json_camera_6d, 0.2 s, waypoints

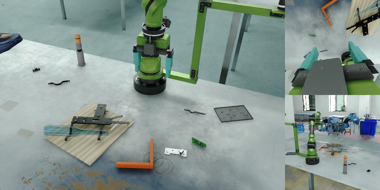R 34 -83 872, 0 80 60, -95 -19 26, 94. Camera 787, 0 -80 -60
{"arm": {"position": [0.034, -0.083, 0.872], "rotation": [-0.323, 0.571, -0.755, -0.946, -0.191, 0.260], "gripper": 0.094}}

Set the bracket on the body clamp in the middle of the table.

{"arm": {"position": [0.052, -0.043, 0.888], "rotation": [-0.145, 0.596, -0.790, -0.989, -0.085, 0.118], "gripper": 0.068}}
